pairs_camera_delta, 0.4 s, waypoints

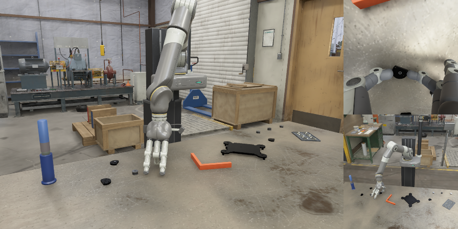R -52 194 1032, -1 98 17, -11 17 -98, 32, tips 0 -30 158, 30 113 166, 0 25 160, -30 113 166. Base. Camera 426, 0 -98 -22

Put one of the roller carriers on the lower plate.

position x=+1 y=-12 z=-2 grip=-15 thumb thumb_x=+0 thumb_y=+1 thumb_z=+0 index index_x=+0 index_y=-5 index_z=+3 middle middle_x=+0 middle_y=-4 middle_z=-1 ring ring_x=+0 ring_y=-7 ring_z=+5
